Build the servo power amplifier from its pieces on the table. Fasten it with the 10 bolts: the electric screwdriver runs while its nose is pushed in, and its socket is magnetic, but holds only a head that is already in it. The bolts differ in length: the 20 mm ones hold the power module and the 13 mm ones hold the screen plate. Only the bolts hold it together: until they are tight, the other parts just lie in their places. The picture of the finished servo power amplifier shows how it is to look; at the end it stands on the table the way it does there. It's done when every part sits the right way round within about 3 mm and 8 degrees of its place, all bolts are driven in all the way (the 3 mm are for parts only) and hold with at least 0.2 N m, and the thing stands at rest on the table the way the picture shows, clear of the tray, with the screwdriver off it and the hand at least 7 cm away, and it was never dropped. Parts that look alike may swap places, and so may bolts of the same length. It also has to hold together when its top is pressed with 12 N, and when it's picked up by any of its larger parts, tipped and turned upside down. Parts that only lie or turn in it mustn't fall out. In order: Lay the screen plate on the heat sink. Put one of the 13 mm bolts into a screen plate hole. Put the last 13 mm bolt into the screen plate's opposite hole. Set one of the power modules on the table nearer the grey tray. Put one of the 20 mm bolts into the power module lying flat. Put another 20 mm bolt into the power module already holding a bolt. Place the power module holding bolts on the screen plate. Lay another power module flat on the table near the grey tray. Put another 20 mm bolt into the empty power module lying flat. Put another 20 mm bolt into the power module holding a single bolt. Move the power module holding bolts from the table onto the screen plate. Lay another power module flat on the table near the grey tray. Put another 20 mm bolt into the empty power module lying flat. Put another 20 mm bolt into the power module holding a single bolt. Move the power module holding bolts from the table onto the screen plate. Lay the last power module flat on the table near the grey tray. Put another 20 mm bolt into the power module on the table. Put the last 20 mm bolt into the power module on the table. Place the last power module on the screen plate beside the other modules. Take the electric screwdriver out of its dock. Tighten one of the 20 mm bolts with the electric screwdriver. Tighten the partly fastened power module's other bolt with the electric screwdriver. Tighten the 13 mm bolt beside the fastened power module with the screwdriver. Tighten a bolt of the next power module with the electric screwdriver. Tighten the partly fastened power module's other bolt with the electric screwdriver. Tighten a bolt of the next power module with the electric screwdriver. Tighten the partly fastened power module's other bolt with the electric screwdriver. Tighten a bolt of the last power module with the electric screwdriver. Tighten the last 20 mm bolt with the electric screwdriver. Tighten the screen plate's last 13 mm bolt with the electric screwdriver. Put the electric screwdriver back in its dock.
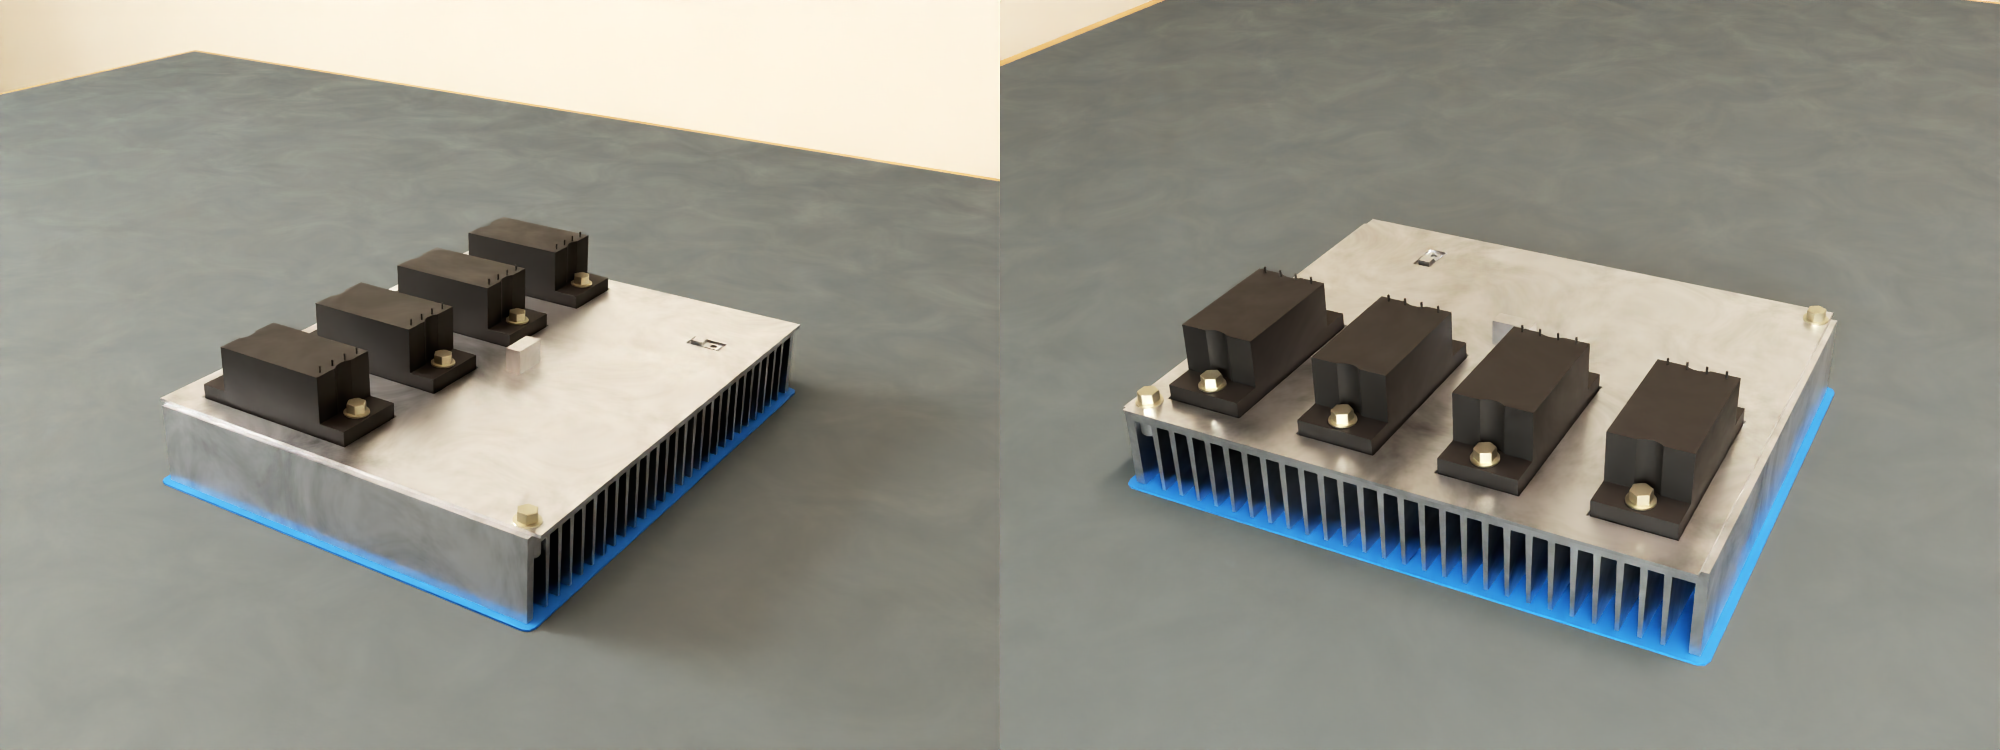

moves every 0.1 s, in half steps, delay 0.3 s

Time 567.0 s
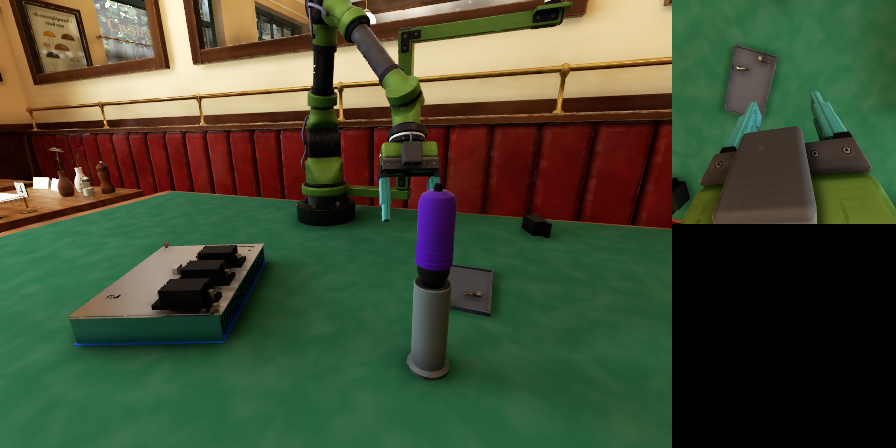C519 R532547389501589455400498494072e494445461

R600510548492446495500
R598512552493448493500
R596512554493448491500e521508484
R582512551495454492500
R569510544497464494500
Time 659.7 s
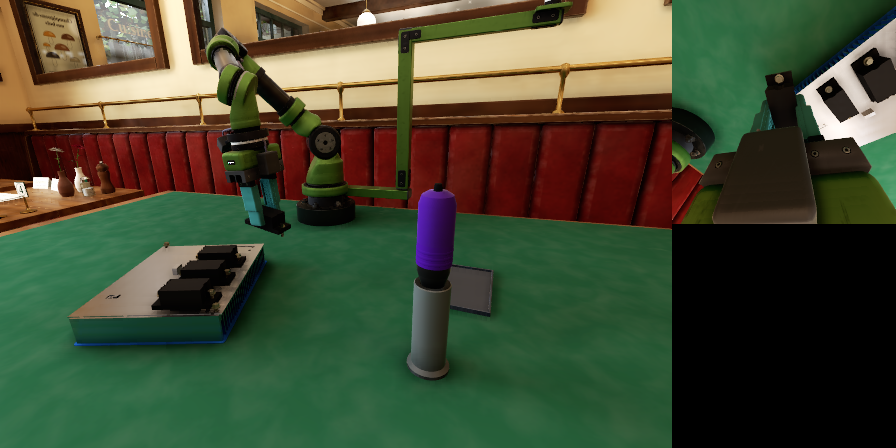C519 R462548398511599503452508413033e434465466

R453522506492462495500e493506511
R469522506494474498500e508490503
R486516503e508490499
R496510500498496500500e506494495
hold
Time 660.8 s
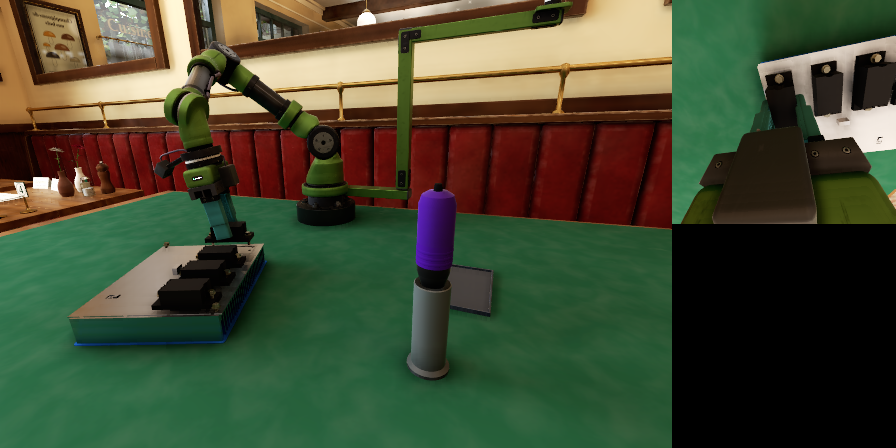C519 R445555400517598500500500400033e428470472

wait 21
R500502500
R498504500e506494495
R498510500
R500514500e505496490
R500516500500502498500e507496491
R500514500
R500512500500500500500e507494493
R502508500
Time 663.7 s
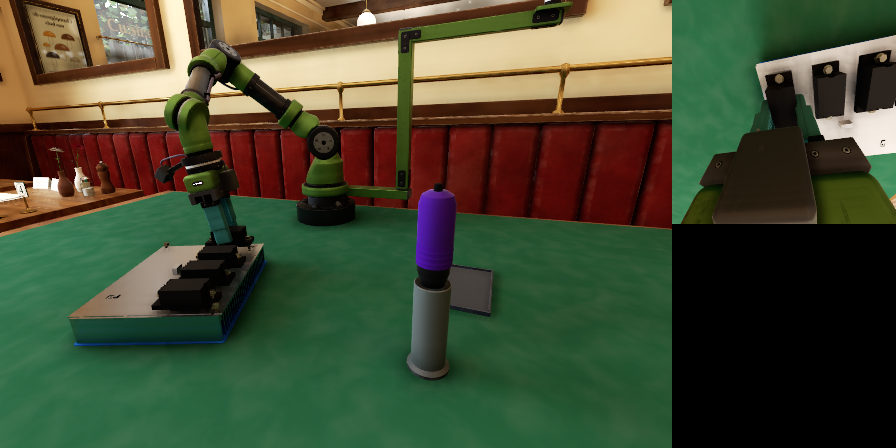C519 R445557400518598500499500400033e429469471

R502502500
hold
hold
R498500500
hold
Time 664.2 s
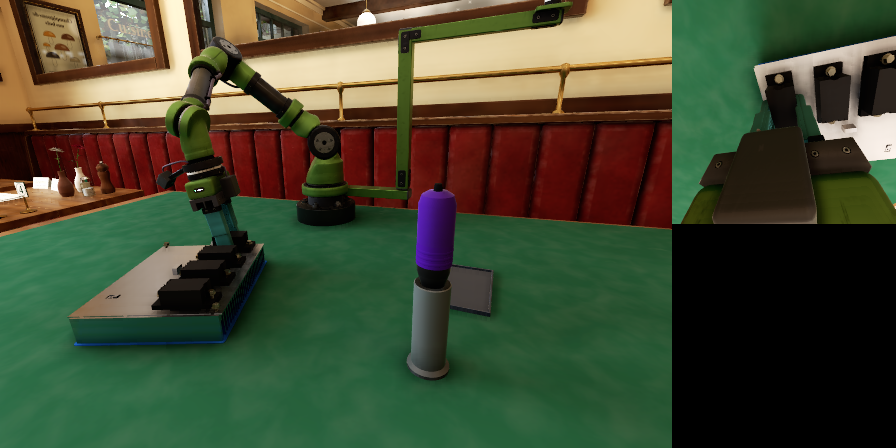C519 R445560400518598500499500400033e430468469

hold
hold
Re508492497
R496500500
Re508492495
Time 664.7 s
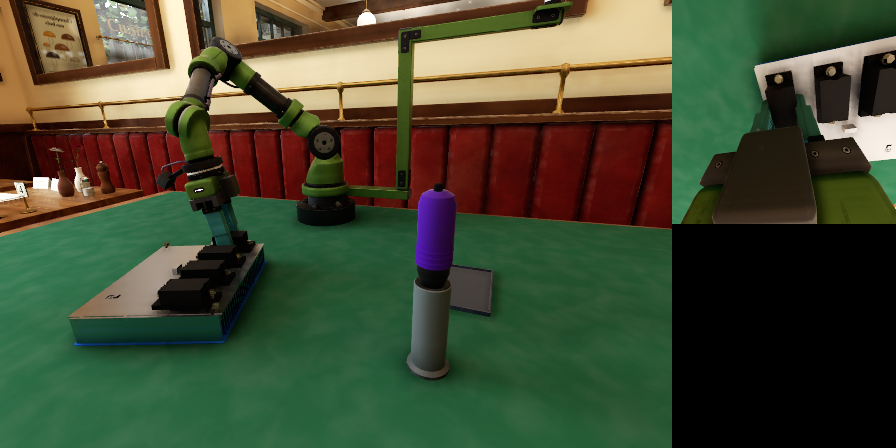C519 R445560400518598500499500400033e430468469

hold
hold
hold
hold
hold
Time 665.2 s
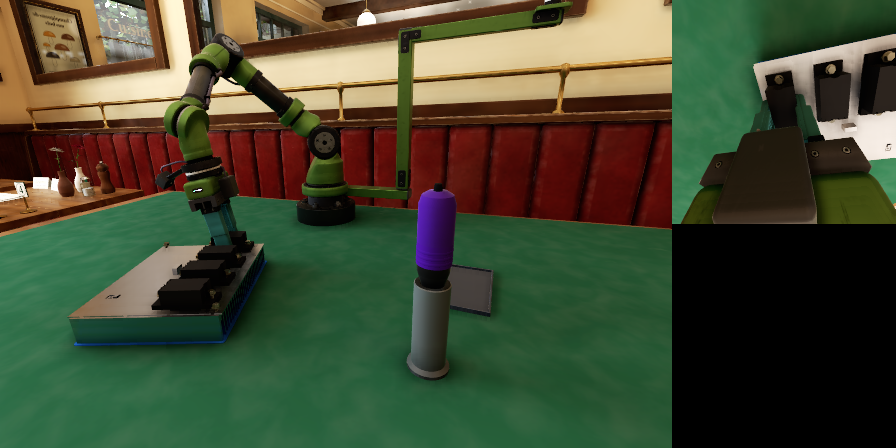C519 R444560400518598500499500400033e431467468

hold
hold
R502500498e506494497
hold
hold
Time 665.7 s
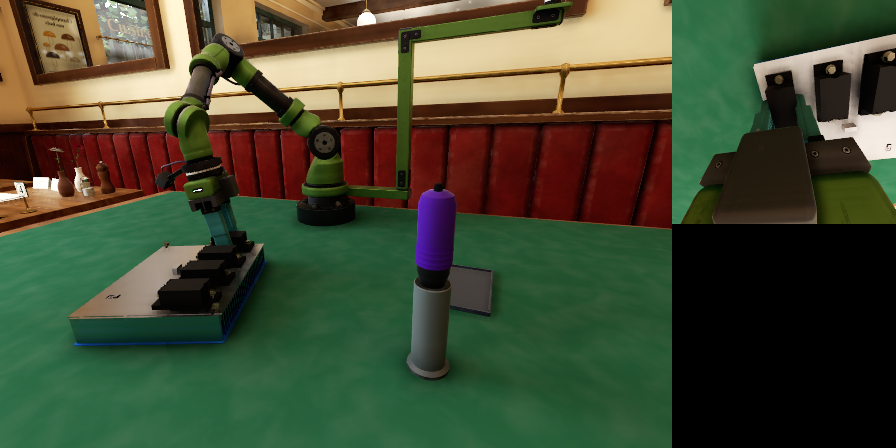C519 R444560400518598500499500400033e431467468

hold
hold
hold
hold
hold
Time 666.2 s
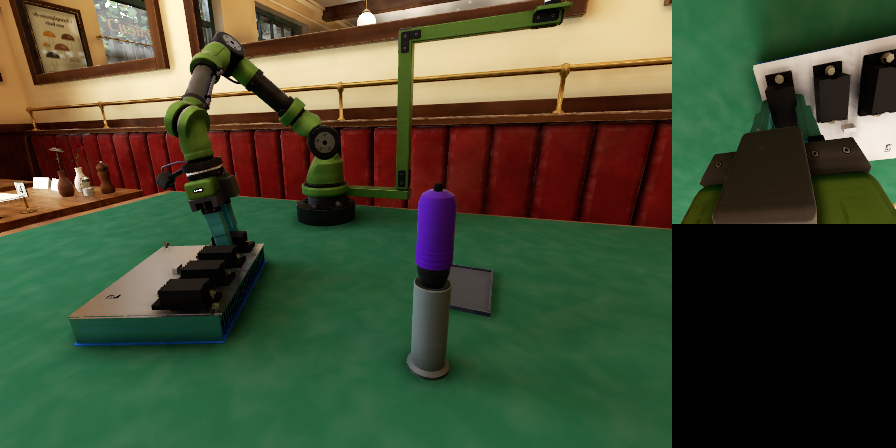C519 R445560399518598500499500400033e432466468

hold
Re506494497
R500502500
R500504500e511492493
R500504500
R500504500e509494493
R500506500
Re511494491
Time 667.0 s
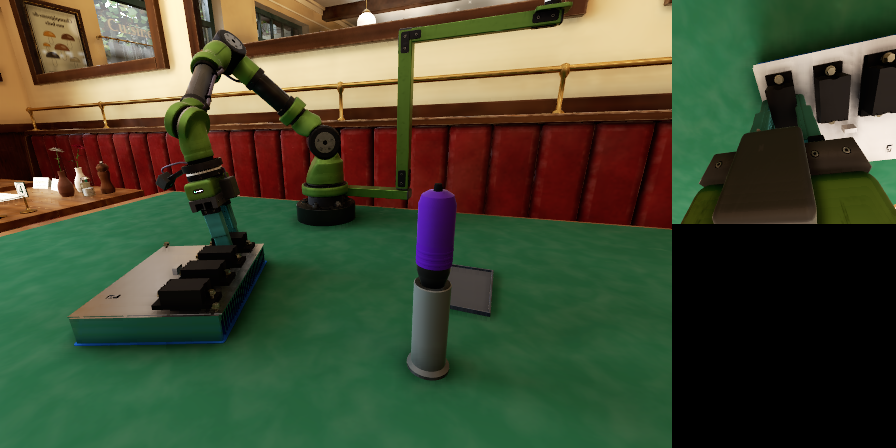C519 R445560399518598500499500400033e434465467

R500508500
hold
hold
hold
hold
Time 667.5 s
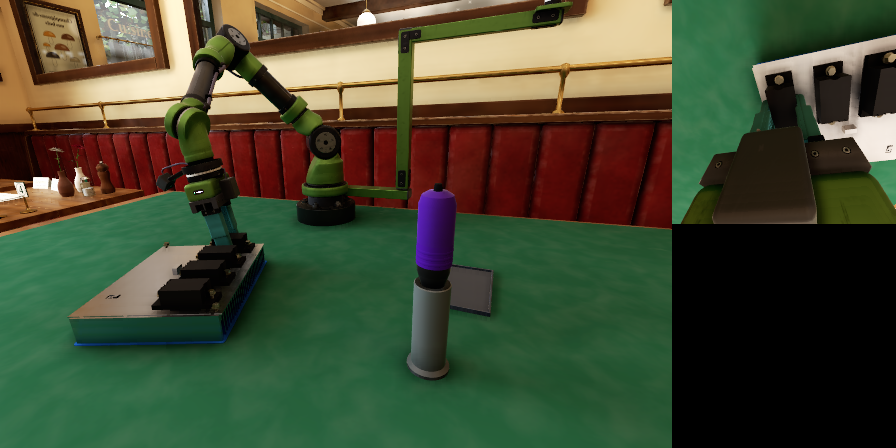C519 R445560399518598500499500400033e436463466

hold
hold
hold
hold
hold
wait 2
